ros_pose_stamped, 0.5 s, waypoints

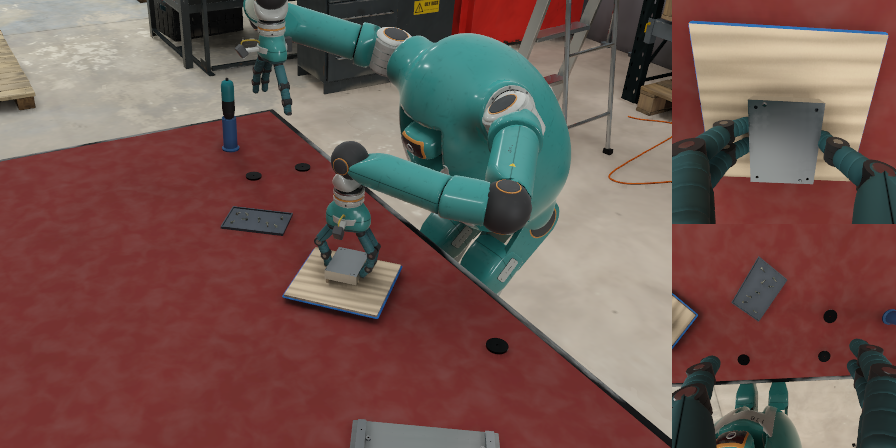R 461 -150 272, -1 0 -100, 0 -100 0, 126, tips 0 -75 146, 12 74 147, -12 74 147. L 477 228 50, 0 0 -100, 67 -74 0, 60, tips 0 39 145, 12 -38 146, -12 -38 146. Base. Camera 1129 1323 913, -42 -74 -52, -88 48 2
right_pose: {position: {x: 0.4606, y: -0.1498, z: 0.2719}, orientation: {x: 1.000, y: 0.000, z: -0.003, w: 0.000}}
right_gripper: {position: 0.1261}
right_thumb: {thumb_x: 0.0000, thumb_y: -0.0750, thumb_z: 0.1455}
right_index: {index_x: 0.0115, index_y: 0.0738, index_z: 0.1467}
right_middle: {middle_x: -0.0115, middle_y: 0.0738, middle_z: 0.1467}
left_pose: {position: {x: 0.4774, y: 0.2283, z: 0.0502}, orientation: {x: -0.934, y: -0.358, z: 0.001, w: 0.001}}
left_gripper: {position: 0.0600}
left_thumb: {thumb_x: 0.0000, thumb_y: 0.0393, thumb_z: 0.1451}
left_index: {index_x: 0.0115, index_y: -0.0379, index_z: 0.1465}
left_middle: {middle_x: -0.0115, middle_y: -0.0379, middle_z: 0.1462}
base: {forward: 0.0000, left: 0.0000, turn_left: 0.000}

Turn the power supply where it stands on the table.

right_pose: {position: {x: 0.4599, y: -0.1501, z: 0.2719}, orientation: {x: 1.000, y: 0.000, z: -0.003, w: 0.001}}
right_thumb: {thumb_x: 0.0000, thumb_y: -0.0749, thumb_z: 0.1456}
right_index: {index_x: 0.0115, index_y: 0.0736, index_z: 0.1468}
right_middle: {middle_x: -0.0115, middle_y: 0.0736, middle_z: 0.1468}
left_pose: {position: {x: 0.4834, y: 0.2229, z: 0.0528}, orientation: {x: -0.782, y: -0.623, z: -0.001, w: 0.001}}
left_gripper: {position: 0.0452}
left_thumb: {thumb_x: 0.0000, thumb_y: 0.0025, thumb_z: 0.1331}
left_index: {index_x: 0.0115, index_y: -0.0070, index_z: 0.1384}
left_middle: {middle_x: -0.0115, middle_y: -0.0080, middle_z: 0.1383}
